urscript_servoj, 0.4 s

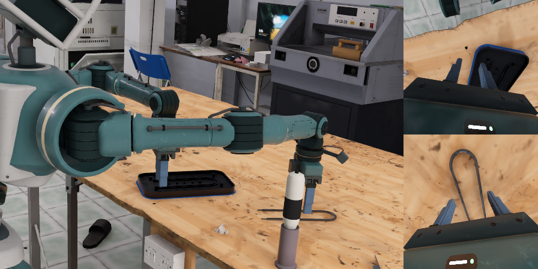R joints 93 35 -104 48 -80 82 -132, 611 -352 41, 1 1 -100, -60 -80 -1, 74. L joints 90 4 -91 98 90 -88 66, 364 -68 64, 0 0 -100, 46 89 0, 40. Torso joints 263. Base. Camera -483 -1133 592, 65 71 -28, 75 -66 6
servoj([1.6203, 0.6160, -1.8209, 0.8332, -1.3908, 1.4342, -2.3054]) # right
rq_move(83) # right
servoj([1.5783, 0.0781, -1.5950, 1.7075, 1.5729, -1.5409, 1.1547]) # left
rq_move(161) # left
set_torso([0.263])
set_base([0.000, 0.000, 0.0000])

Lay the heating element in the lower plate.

servoj([1.5676, 0.5880, -1.8179, 0.7689, -1.3931, 1.3939, -2.3396]) # right
set_base([0.000, 0.000, -0.0007])
